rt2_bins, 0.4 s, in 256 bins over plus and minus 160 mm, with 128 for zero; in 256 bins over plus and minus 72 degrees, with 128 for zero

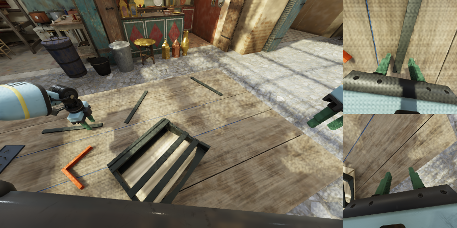R 432 -440 257, 0 0 -100, -9 -100 0, 46. L 537 478 26, 0 0 -100, 98 21 0, 46. Base. Head 4 49. Camera 196 6 538, 66 5 -75, 7 -100 0

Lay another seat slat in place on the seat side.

0 128 128 128 128 128 128 149 128 129 121 128 128 128 149 128 128 128 128 128
